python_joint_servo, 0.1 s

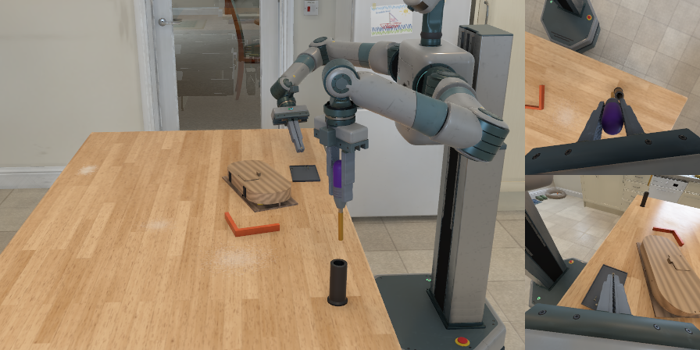R joints 86 61 -104 120 -54 47 -68, 444 -137 850, -20 73 -65, 97 25 -1, 2. L joints 95 86 -72 89 -87 116 -146, 431 676 1023, -5 -5 -100, -50 87 -2, 34. Torso joints 618. Base. Camera 645 1947 1562, -3 -93 -36, -100 4 -1
right.servo_j([1.495, 1.059, -1.812, 2.098, -0.949, 0.812, -1.179])
right.gripper.move(0.002)
left.servo_j([1.662, 1.504, -1.252, 1.547, -1.524, 2.022, -2.553])
left.gripper.move(0.034)
torso.move(0.618)
base.move(0.000, 0.000, 0.000)

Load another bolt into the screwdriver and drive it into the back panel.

right.servo_j([1.458, 1.069, -1.778, 2.081, -0.903, 0.819, -1.240])
right.gripper.move(0.003)
left.servo_j([1.794, 1.508, -1.376, 1.690, -1.401, 1.995, -2.370])
left.gripper.move(0.028)
